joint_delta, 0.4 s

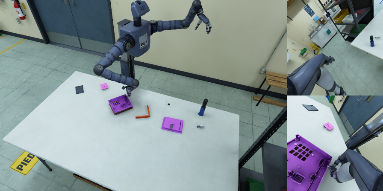R joints 3 80 -38 119 89 -85 -122, 225 -376 839, 5 -10 -99, -91 42 -8, 3, tips 16 33 124, 16 57 125, 7 45 63, -10 43 56, -22 41 51. L joints 90 42 -37 93 62 -115 32, 556 286 1318, 0 0 -100, -100 0 0, 96, tips 15 12 123, 21 -106 124, 4 -106 125, -13 -107 122, -28 -104 102. Torso joints 746. Base. Camera 1050 -1250 2042, -42 56 -71, 80 60 0

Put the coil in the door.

R493581511470501528467497t501512496i502489496m500500500r500500500l500500500 B500500500
